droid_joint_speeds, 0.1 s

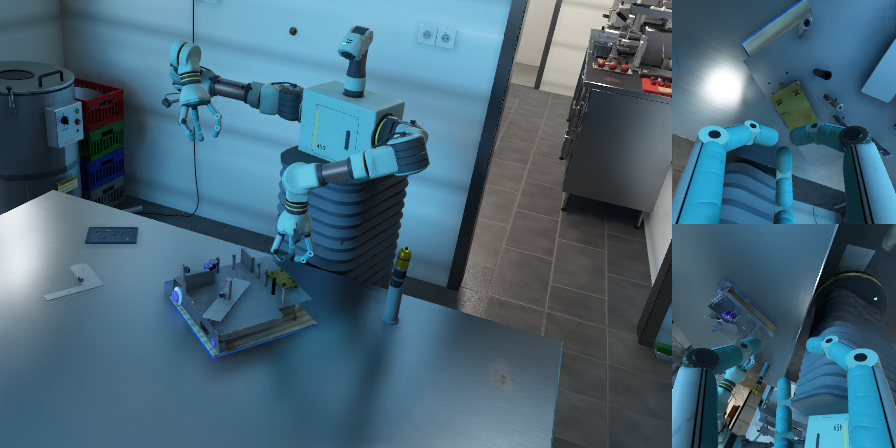R joints 90 72 -58 119 -99 112 20, 387 -279 335, 13 45 -88, -99 7 -10, 59, tips 0 -38 146, 32 19 146, -33 19 146. L joints 109 31 -121 106 -101 78 27, 476 157 134, -1 0 -100, 94 -33 -1, 15, tips 0 16 133, 14 -8 132, -13 -8 132. Torso joints 326. Base. Camera 1688 1050 1025, -75 -48 -46, -58 81 11

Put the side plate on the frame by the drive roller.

[0.00, 0.00, 0.00, 0.00, 0.00, 0.00, 0.00, 0.58, 0.000, 0.000, 0.000, 0.000, 0.000, 0.000, 0.000, 0.000, 0.000, 0.00, 0.00, 0.00, 0.00, 0.00, 0.00, 0.00, 0.89, 0.000, 0.000, 0.000, 0.000, 0.000, 0.000, 0.000, 0.000, 0.000, 0.000, -0.002, -0.011, 0.08]
